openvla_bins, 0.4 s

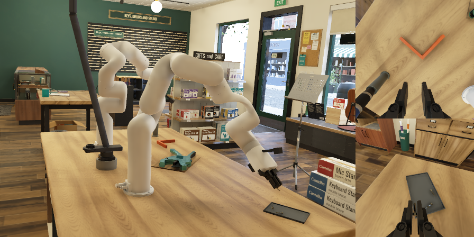R 383 248 1292, 44 75 -49, -75 1 -66, 8. L -127 -42 2152, -5 98 17, -33 14 -93, 26. Camera 1293, 6 -98 -17

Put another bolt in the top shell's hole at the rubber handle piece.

95 113 192 149 121 158 18 128 128 128 128 128 128 75
